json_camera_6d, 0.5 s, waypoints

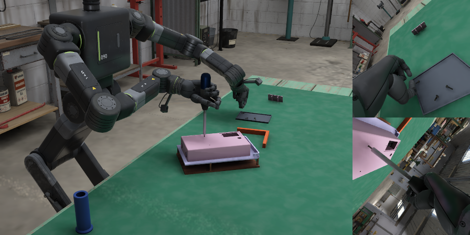R 129 -43 1451, 51 42 -75, 84 -5 54, 0, tips 16 47 122, 23 58 124, 6 53 124, -10 37 75, -22 36 73. L 309 -47 1974, 4 90 44, -38 42 -82, 2, tips 18 -35 106, 18 -60 108, 7 -43 74, -10 -40 66, -21 -39 59. Base. Camera 719, -1 -93 -37
{"right": {"position": [0.129, -0.043, 1.451], "rotation": [-0.187, 0.906, 0.381, 0.842, -0.052, 0.537], "gripper": 0.000, "thumb": [0.016, 0.047, 0.122], "index": [0.023, 0.058, 0.124], "middle": [0.006, 0.053, 0.124], "ring": [-0.010, 0.037, 0.075], "little": [-0.022, 0.036, 0.073]}, "left": {"position": [0.309, -0.047, 1.974], "rotation": [0.924, 0.130, -0.359, -0.379, 0.422, -0.823], "gripper": 0.002, "thumb": [0.018, -0.035, 0.106], "index": [0.018, -0.060, 0.108], "middle": [0.007, -0.043, 0.074], "ring": [-0.010, -0.040, 0.066], "little": [-0.021, -0.039, 0.059]}, "base": [0.000, 0.000, 0.000]}

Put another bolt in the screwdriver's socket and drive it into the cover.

{"right": {"position": [0.129, -0.040, 1.453], "rotation": [-0.190, 0.903, 0.386, 0.841, -0.053, 0.538], "gripper": 0.000, "thumb": [0.016, 0.053, 0.120], "index": [0.023, 0.056, 0.123], "middle": [0.006, 0.050, 0.123], "ring": [-0.010, 0.041, 0.066], "little": [-0.021, 0.039, 0.060]}, "left": {"position": [0.309, -0.047, 1.974], "rotation": [0.924, 0.130, -0.359, -0.379, 0.422, -0.824], "gripper": 0.002, "thumb": [0.018, -0.034, 0.107], "index": [0.018, -0.060, 0.108], "middle": [0.007, -0.043, 0.074], "ring": [-0.010, -0.040, 0.066], "little": [-0.021, -0.039, 0.059]}, "base": [0.000, 0.000, 0.000]}
